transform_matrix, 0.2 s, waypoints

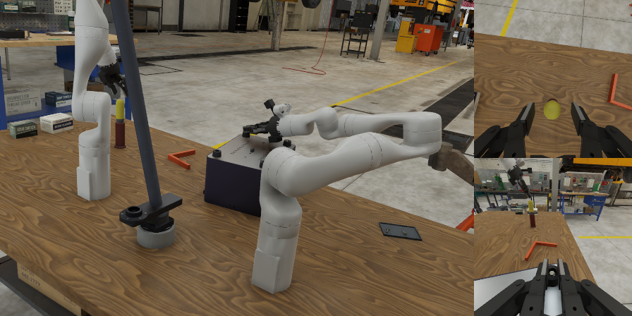R 541 71 193, 6 95 -30, 100 -5 3, 14. L 406 618 239, 49 8 -87, 16 -99 0, 57. Camera -730 -706 627, 79 51 -35, 57 -82 10
right matrix: -0.015 0.998 0.057 0.541 0.303 -0.050 0.952 0.071 0.953 0.031 -0.301 0.193; gripper: 0.014
left matrix: 0.856 0.158 0.491 0.406 0.139 -0.987 0.075 0.618 0.497 0.004 -0.868 0.239; gripper: 0.057

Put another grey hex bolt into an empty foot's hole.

right matrix: -0.015 0.998 0.056 0.541 0.303 -0.049 0.952 0.071 0.953 0.031 -0.301 0.193
